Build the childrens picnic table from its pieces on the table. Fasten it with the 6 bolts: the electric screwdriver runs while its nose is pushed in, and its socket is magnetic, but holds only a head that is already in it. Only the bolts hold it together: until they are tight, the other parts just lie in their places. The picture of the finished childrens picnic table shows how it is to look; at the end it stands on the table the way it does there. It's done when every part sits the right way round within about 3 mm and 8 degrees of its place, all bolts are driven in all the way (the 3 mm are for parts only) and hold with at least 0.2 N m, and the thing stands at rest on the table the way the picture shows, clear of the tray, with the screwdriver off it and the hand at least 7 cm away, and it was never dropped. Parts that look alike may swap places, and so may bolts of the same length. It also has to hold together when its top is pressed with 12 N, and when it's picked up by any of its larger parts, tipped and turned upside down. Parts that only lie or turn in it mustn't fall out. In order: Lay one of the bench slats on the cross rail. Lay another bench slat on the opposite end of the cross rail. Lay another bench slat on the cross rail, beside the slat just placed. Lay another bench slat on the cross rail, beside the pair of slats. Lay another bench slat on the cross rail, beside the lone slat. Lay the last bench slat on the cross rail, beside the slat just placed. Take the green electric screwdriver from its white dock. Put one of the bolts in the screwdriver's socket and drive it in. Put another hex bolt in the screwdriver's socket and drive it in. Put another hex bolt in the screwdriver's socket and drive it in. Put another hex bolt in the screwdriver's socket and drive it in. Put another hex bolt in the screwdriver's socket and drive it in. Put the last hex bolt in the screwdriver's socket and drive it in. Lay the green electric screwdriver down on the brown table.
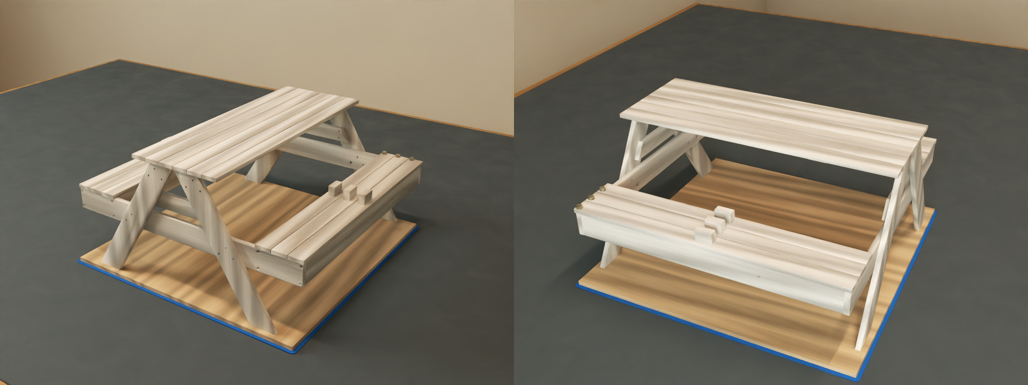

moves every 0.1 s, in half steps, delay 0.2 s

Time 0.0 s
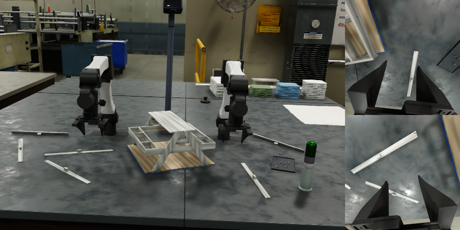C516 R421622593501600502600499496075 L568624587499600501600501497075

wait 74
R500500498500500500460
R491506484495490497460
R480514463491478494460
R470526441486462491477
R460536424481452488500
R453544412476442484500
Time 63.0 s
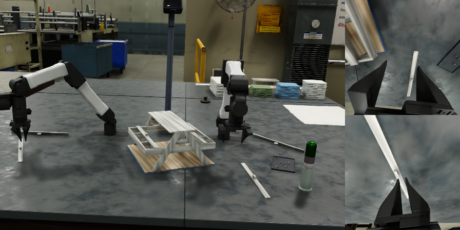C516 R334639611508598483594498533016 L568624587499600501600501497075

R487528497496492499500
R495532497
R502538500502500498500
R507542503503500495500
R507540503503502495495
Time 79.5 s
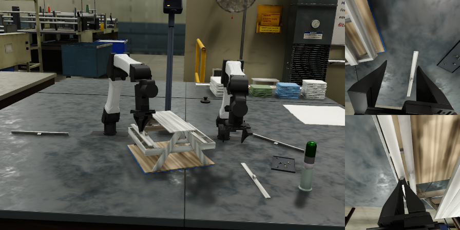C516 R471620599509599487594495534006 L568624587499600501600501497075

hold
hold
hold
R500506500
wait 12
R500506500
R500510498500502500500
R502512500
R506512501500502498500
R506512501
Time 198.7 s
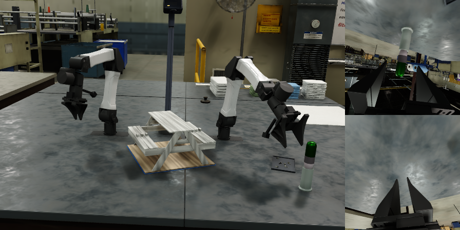C516 R397615625496597475595496470023 L623613552532548418593500537075

L529544453465498487500
L527530454469500488500
L526520456476500491500
L521514463482500493500
L516512468489500496500
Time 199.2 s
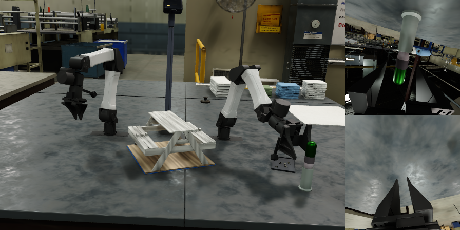C516 R397615625496597475595496470023 L629619539536517408593500537075

L512504477491500498500
L509498484
hold
L506498491496500499460
L505498493496500499460
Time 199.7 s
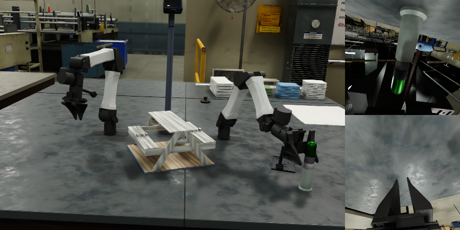C516 R397615625496597475595496470023 L631621535537510408593499537075

L505498493496500501460
L505496493498500500460
L505498495498500500464
hold
hold
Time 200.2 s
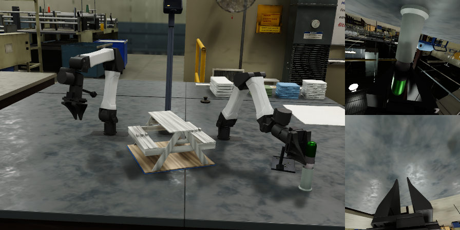C516 R397615625496597475595496470023 L631621534536510407593500537036

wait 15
R501498496496498501540
R505494497496494499540 L505484495493500497500
R509490496493492497530 L503464493489500496500
R517484494491488496500 L504434491484500493500
R524478495491484496500 L506398491480498490500
R529474494491480494500 L506366491478500490500
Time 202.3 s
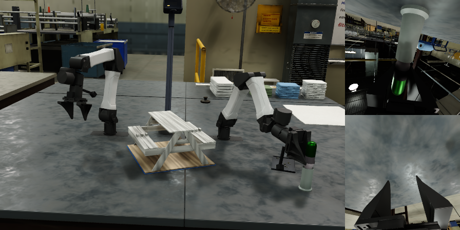C516 R398614624499596473596494474066 L631621534536509407593500536036

R533470493489478494500 L507336494475498489500
R540468494486476493500 L504312491
R544466495484474491500 L510300490
R546464497484472491500 L506296491
R548464496484470491500 L503300495469500486500
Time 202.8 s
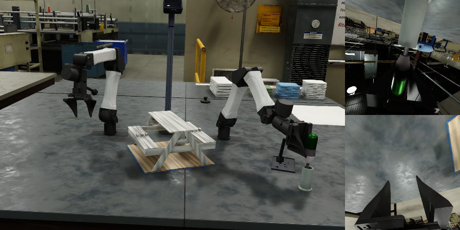C516 R406610623510594467599487491066 L631608535536512408593500537036

R553464497483470489500 L496318501471502486500
R555464499483470487500 L485338505475506487500
R555462499483470489500 L466358515479514486500
R553462499483470489500 L439370523481524486500
R553464501483470489500 L415378532481532486500
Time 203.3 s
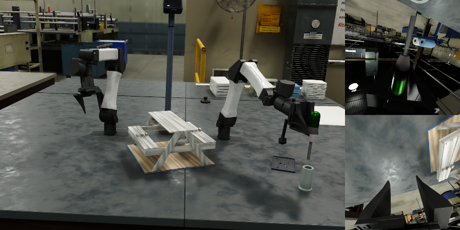C516 R418603622526588460596479516066 L628591536533511406594499533036

R552464504483470489500 L394392540483538487500
R554462503483468489500 L385410546485542487500
R553462501483468489500 L384428550485544489500
R551466500485468489500 L387442554486542491500
R551468500487468486500 L387446556486540491500
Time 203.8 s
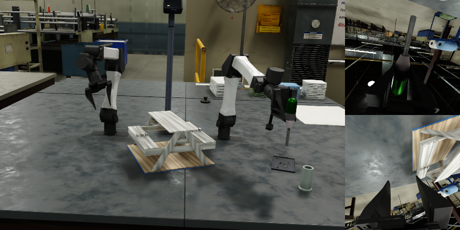C516 R431596621545579459586473544066 L602583547501514401600497501036

R551468498487468486500 L387444558484542491500
R550468496487468488500 L388442562482542491500
R548470494487468488500 L390442563480542492500
R548468494487468488500 L389446564480544494500
R548468496487468488500 L390448563483544495500
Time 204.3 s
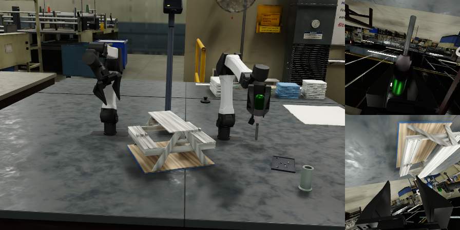C516 R441590621560571464571472564066 L579584560473516405596497472036

R548466496485468489500 L394452563483544495500
R546468497485468489500 L399454564481544496500
R546468497485468487500 L401456565481544498500
R546468497485470487500 L401452565482544500500
R546468497485470487500 L403446563482544500500
